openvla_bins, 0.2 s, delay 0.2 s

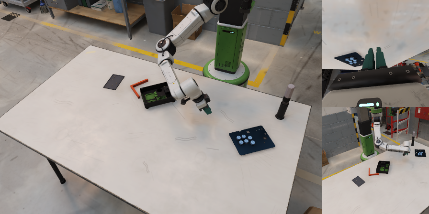R 264 21 1389, 53 55 64, -9 -72 69, 10. Base. Camera 1897, -9 -68 -73

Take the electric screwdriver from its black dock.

128 128 128 128 128 128 28 129 149 128
